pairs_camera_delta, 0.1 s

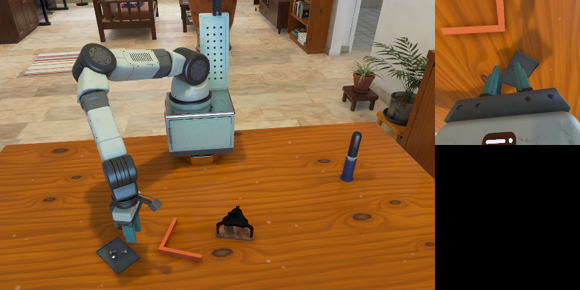R -242 253 982, 2 84 55, -11 55 -83, 30. Camera 817, -1 -84 -55

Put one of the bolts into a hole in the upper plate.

position x=-16 y=+22 z=+8 rotation rx=-0.1 ry=-8.1 rz=-5.0
